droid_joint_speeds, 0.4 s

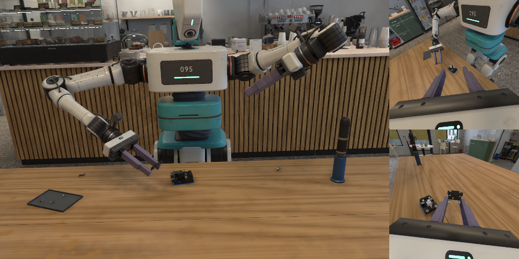R joints 69 72 -98 122 -69 9 -40, 446 -112 87, 43 78 -45, 85 -51 -8, 38. L joints 124 48 -122 67 -15 102 -101, 441 220 340, -35 -72 -60, -86 50 -9, 55. Torso joints 290. Base. Camera 1406 72 552, -94 -4 -33, -3 100 -4

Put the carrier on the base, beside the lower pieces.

[-1.38, -0.19, 1.32, -0.17, 1.40, 0.08, -1.61, 0.75, -0.26, -0.16, -0.01, 0.01, 0.33, -0.19, 0.07, 0.57, 0.000, 0.000, 0.000, 0.000]
